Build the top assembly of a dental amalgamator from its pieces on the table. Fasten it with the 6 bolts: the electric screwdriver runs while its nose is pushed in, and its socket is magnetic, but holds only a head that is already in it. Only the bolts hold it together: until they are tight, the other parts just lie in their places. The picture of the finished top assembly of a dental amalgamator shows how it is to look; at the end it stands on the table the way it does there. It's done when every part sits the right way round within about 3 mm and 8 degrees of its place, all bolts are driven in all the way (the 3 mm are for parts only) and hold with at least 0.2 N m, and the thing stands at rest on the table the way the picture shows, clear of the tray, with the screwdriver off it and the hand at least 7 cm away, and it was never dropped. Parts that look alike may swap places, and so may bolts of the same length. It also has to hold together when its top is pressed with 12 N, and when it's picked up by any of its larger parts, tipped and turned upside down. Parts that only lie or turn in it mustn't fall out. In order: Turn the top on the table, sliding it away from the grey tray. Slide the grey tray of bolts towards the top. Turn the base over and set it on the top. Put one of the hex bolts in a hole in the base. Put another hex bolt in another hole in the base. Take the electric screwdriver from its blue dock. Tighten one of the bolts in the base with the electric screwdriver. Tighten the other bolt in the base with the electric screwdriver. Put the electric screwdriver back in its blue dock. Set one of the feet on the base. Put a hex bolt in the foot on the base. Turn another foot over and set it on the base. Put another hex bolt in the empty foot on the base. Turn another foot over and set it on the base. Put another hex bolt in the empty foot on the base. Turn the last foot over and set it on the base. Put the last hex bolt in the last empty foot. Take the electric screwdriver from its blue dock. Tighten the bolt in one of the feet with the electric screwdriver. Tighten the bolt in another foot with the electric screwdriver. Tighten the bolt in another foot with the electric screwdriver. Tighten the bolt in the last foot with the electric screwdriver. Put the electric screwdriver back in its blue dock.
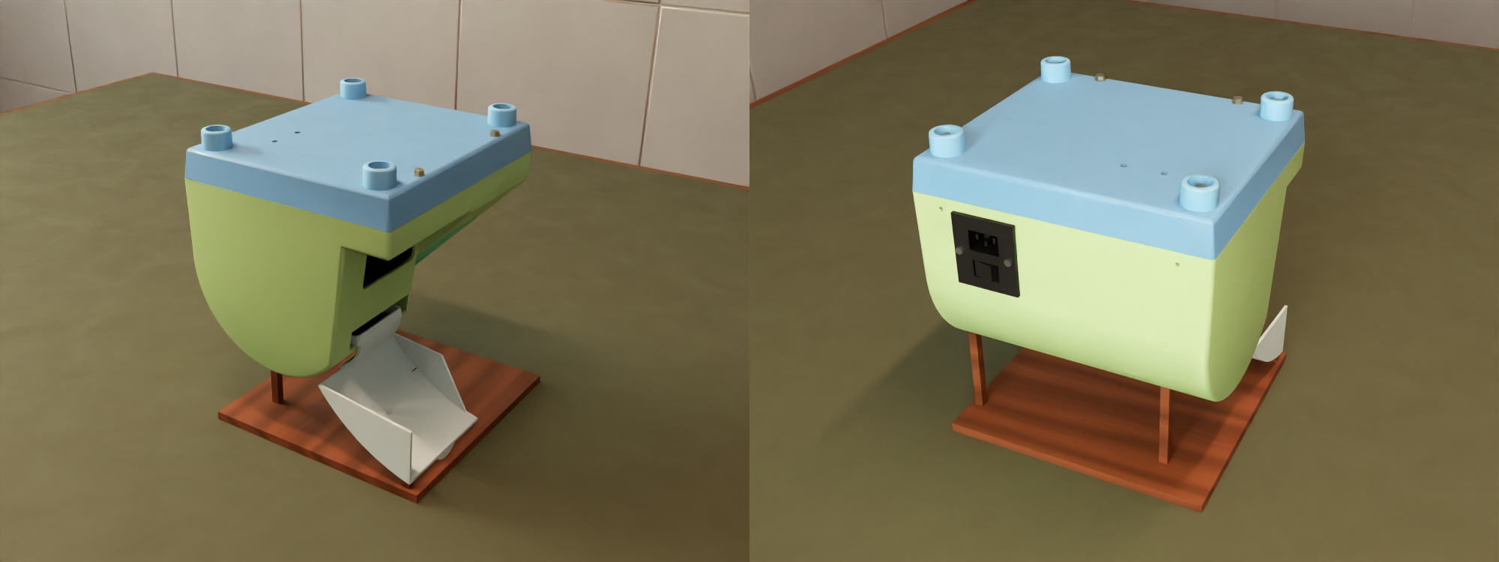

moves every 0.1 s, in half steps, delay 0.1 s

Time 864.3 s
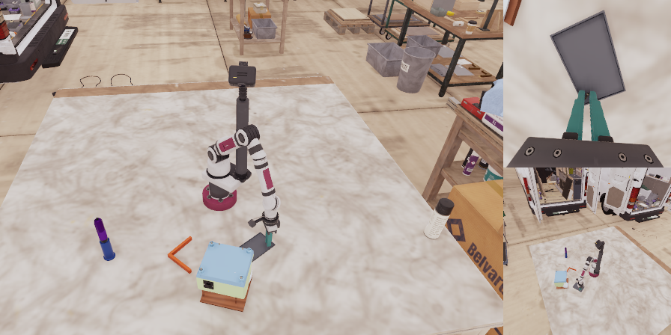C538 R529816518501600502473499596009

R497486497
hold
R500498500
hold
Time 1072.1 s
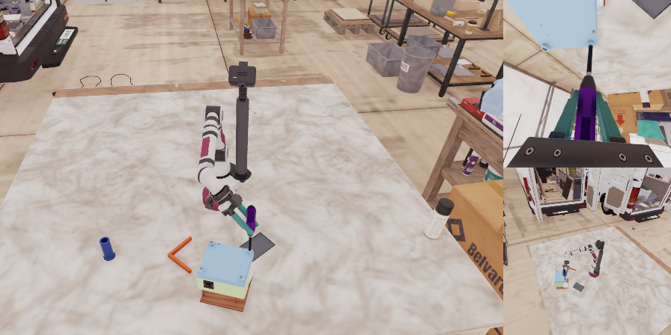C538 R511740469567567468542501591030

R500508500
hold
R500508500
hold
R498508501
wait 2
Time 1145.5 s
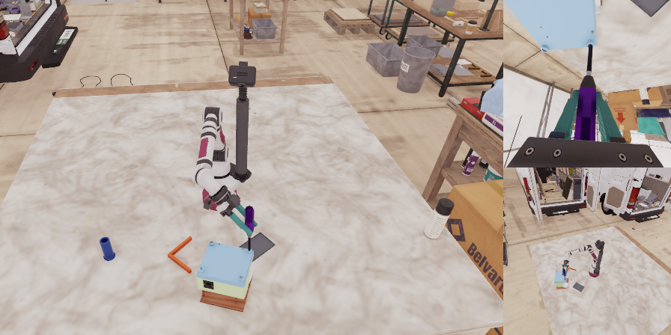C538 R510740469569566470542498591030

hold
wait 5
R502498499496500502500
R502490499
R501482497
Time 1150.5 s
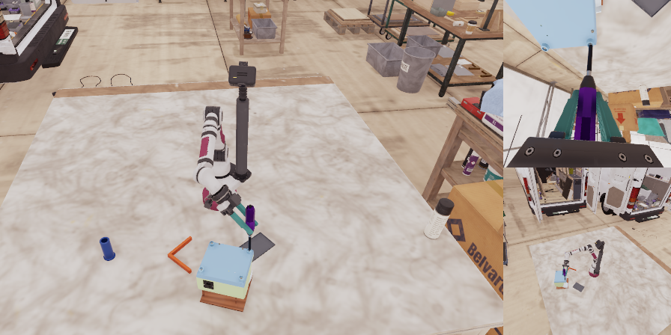C538 R511739469568566469542499591030

hold
hold
hold
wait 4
R501500497
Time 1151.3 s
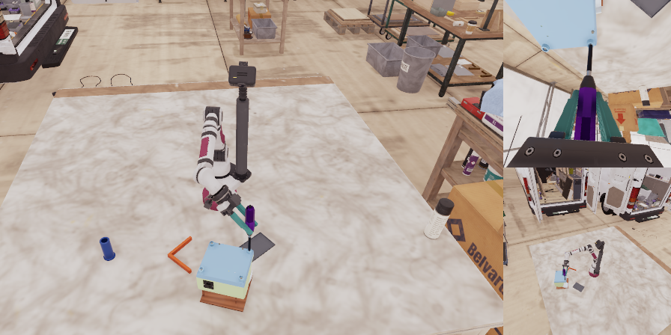C538 R511739469568567469542499591030

hold
hold
R500502500
R500504500
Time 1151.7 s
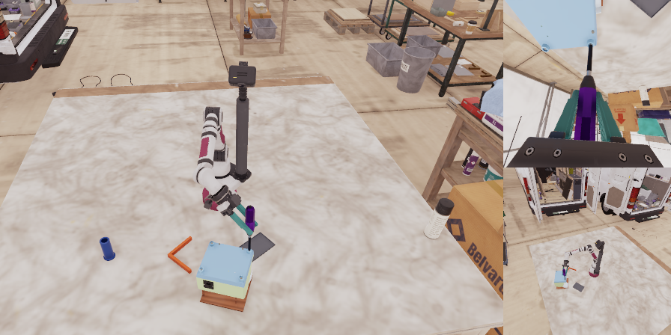C538 R511739469568567469542498591030

R499508498
R500510496
R500510496
R500508496
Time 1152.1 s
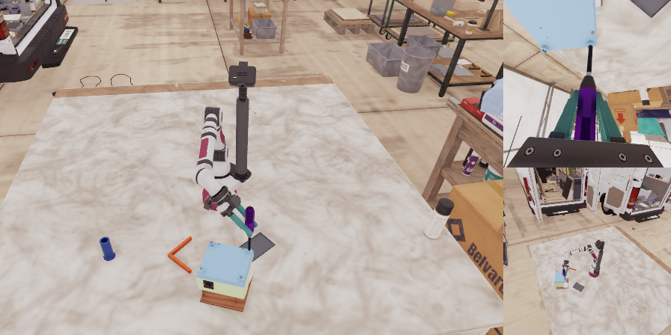C538 R511740469568566470542498591030

hold
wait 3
R500508496
hold
R503508497
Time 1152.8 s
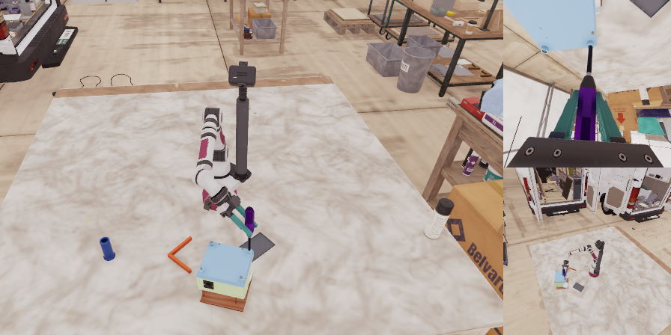C538 R510740468569566470542497591030

R504508498
hold
R502508499
hold
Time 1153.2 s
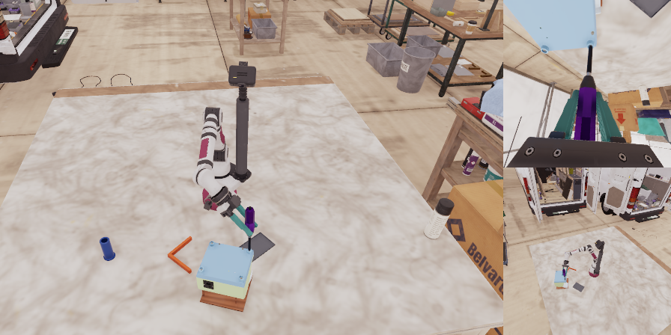C538 R511740469568567470542498591030

R501508497
hold
R500510496
hold
hold
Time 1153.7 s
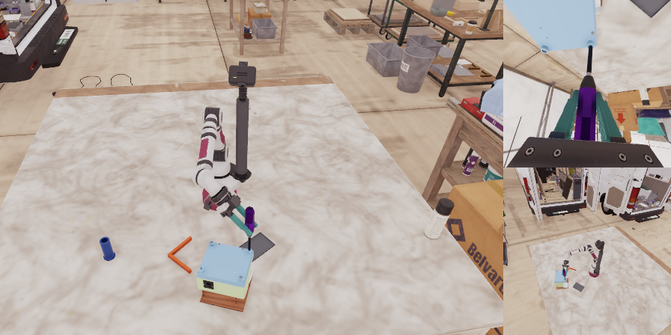C538 R510740468569566470542497591030

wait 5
R501512497
hold
hold
hold
hold
R502514499
hold
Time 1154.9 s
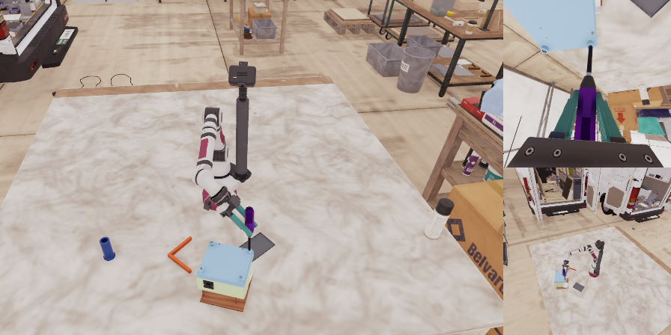C538 R510740469569566470542497591030

R500498500500500500500
R501500497501500502500
R501502497499500503500
R502504499
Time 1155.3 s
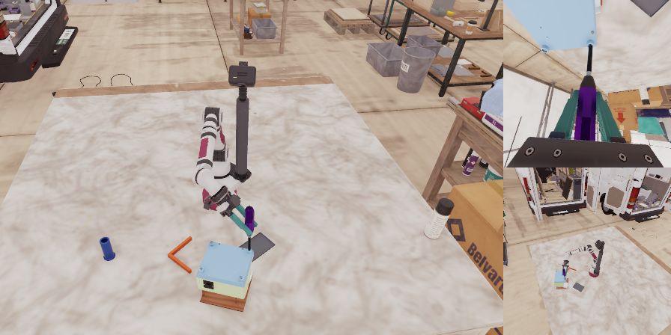C538 R510740469568566470542497591030

hold
hold
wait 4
R501504497
R501506497
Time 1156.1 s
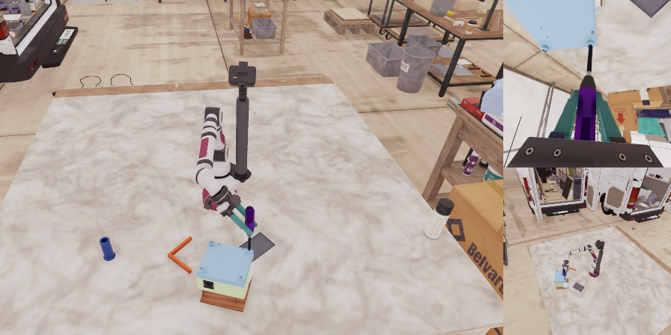C538 R511740469568566470542498591030

R501508497
R501508497496500502500
R501508497
hold
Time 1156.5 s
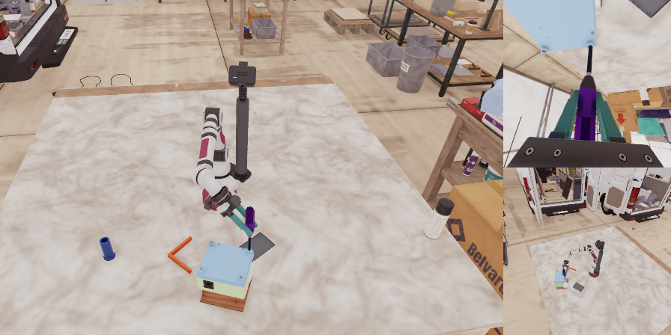C538 R511740469568567470542498591030

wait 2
R500508496
R499508494
hold
R503508497
hold
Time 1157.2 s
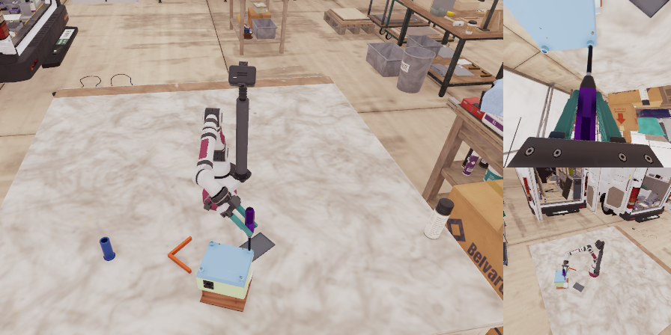C538 R511740468568567470542497591030

R502508499
hold
R500508500
hold
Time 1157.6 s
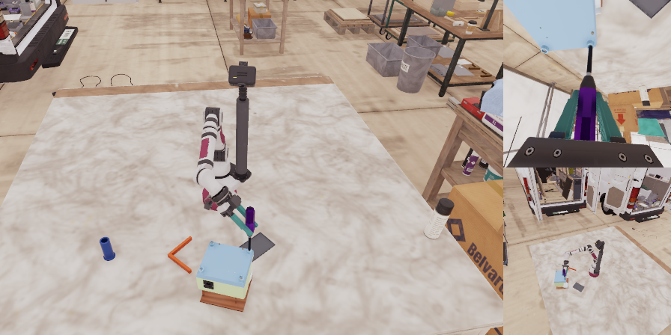C538 R511740469568567470542498591030

R497508499
R497510497
R497510495
R499510494
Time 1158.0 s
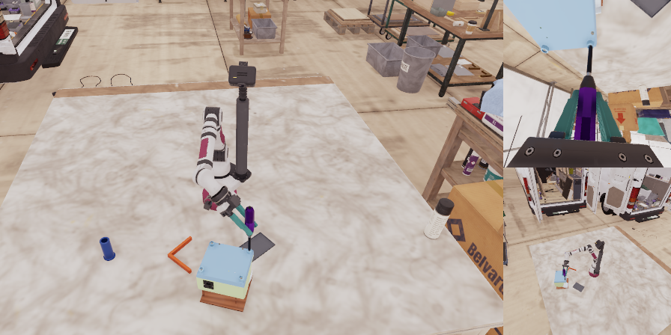C538 R510740469569566469542498591030

R501510493
R502510495
R501510497
R502512499
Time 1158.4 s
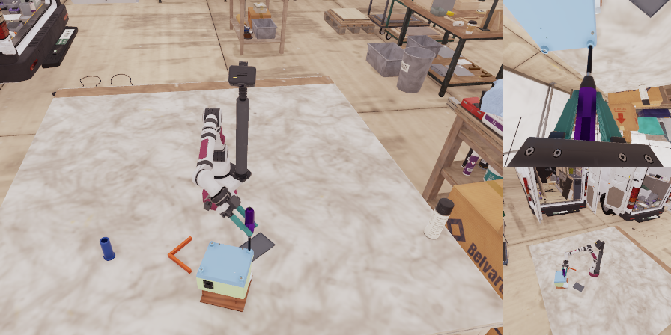C538 R511740468568567470542497591030

hold
R501512497
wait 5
R501514497
hold
hold
hold
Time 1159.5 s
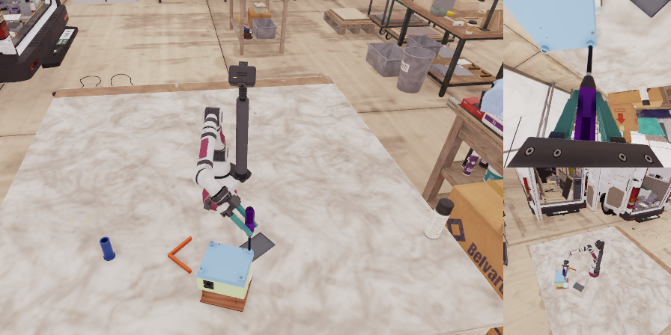C538 R511740469568566470542498591030

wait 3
R501516497
hold
R500516496
hold
R501518497
hold
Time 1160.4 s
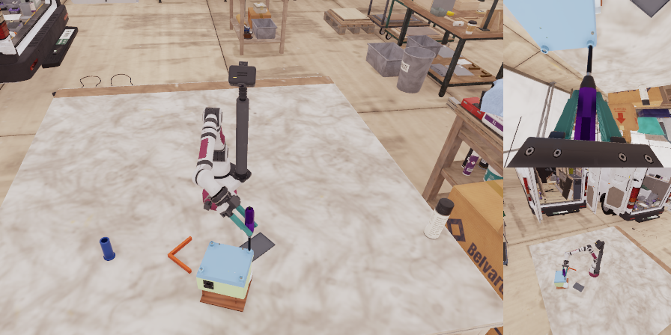C538 R510740469569566470542497591030

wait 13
R501514497
R503506497
R503500497
hold
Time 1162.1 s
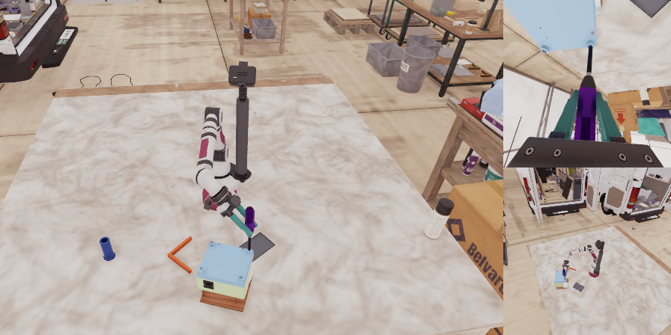C538 R511740469568567470542498591030

hold
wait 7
R499502498
R501496497
R502488499
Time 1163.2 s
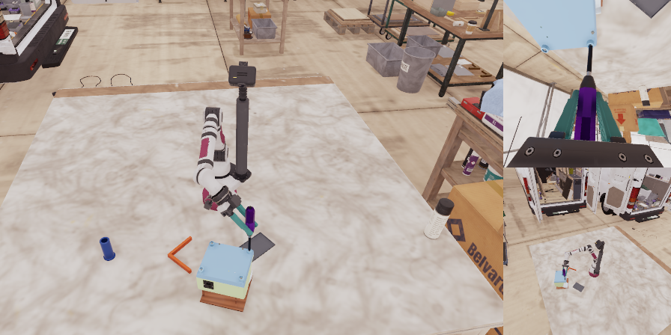C538 R511740469568567470542498591030

R502480499
R500476500
R498478501
R497480499
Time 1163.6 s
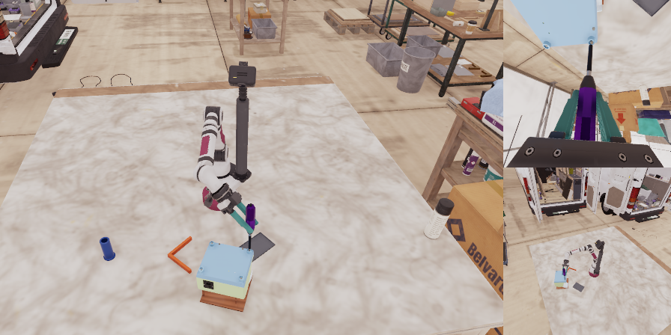C538 R511736468568567469542499591030

R499486498
R500494500
hold
hold
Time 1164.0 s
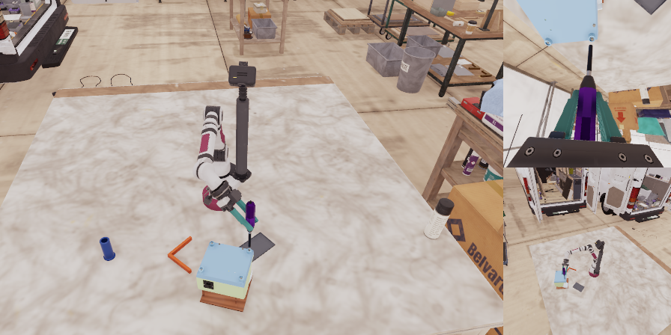C538 R511734468568567469542499591030

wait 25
R500502500
R501514502
R501522502
R499520503
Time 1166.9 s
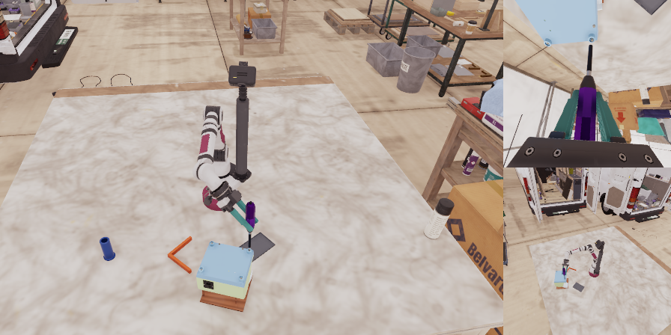C538 R511735468568567469542499591030

R498514501
R500508500
R500504500
R500502500
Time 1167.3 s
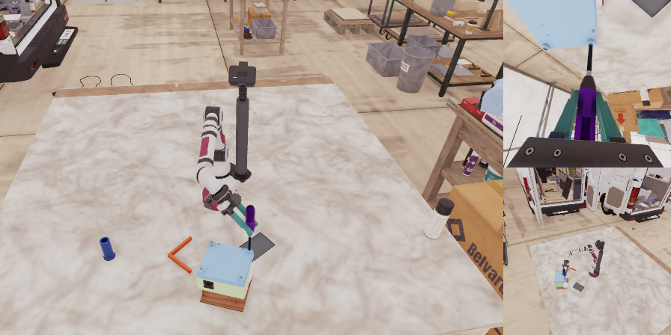C538 R511739469568567469542499591030

R500502500
hold
hold
hold
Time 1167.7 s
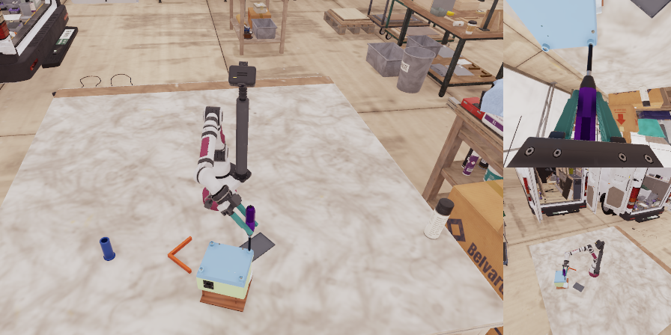C538 R511739469568567469542499591030

R499502498
hold
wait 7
R500504500
R500508500
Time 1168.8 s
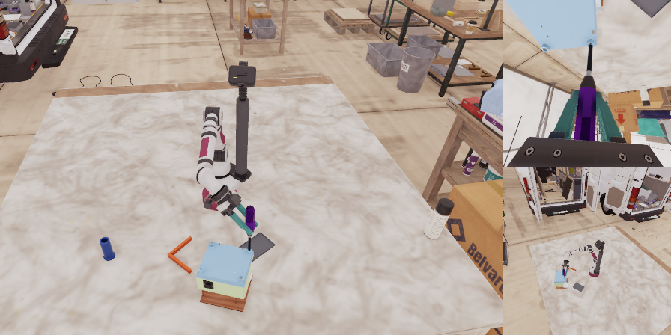C538 R511739469568567469542499591030

R499508498
R501508497
R501508497
hold
